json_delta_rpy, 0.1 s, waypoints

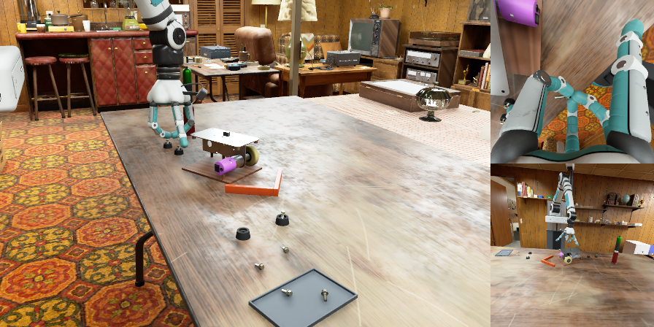R 475 181 118, -7 -10 -99, -97 23 4, 4, tips 0 -11 132, 102 -33 139, 5 4 131, -7 10 133, -106 -34 136. Base. Camera 230 -858 437, 38 86 -35, 92 -40 0

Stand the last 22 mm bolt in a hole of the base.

{"arm": {"position": {"x": 4.3, "y": 16.6, "z": 10.2}, "rotation": {"roll": -8.6, "pitch": 5.5, "yaw": 15.9}, "grip": 0.01, "thumb": {"thumb_x": 0.0, "thumb_y": 0.9, "thumb_z": -0.5}, "index": {"index_x": 3.9, "index_y": -1.3, "index_z": -3.3}, "middle": {"middle_x": -0.9, "middle_y": 1.2, "middle_z": -0.3}, "ring": {"ring_x": 1.1, "ring_y": -1.5, "ring_z": -1.8}, "little": {"little_x": -0.5, "little_y": 0.2, "little_z": -0.2}}, "base": {"forward": 0.1, "left": -0.2, "turn_left": 0.0}}
